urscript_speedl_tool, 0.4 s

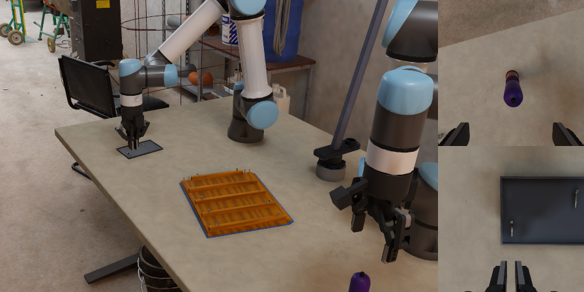R -277 720 1530, 1 100 -1, 78 0 63, 9. L 288 491 679, 0 100 0, -32 0 95, 85. Camera 1547, 2 43 90, 100 -4 0

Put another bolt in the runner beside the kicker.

speedl(in_tool([0.037, 0.004, 0.022, 0.01, -0.47, -0.02]), a=5) # right
rq_move(226) # right
speedl(in_tool([0.000, 0.000, 0.000, 0.00, 0.00, 0.00]), a=5) # left
rq_move(0) # left
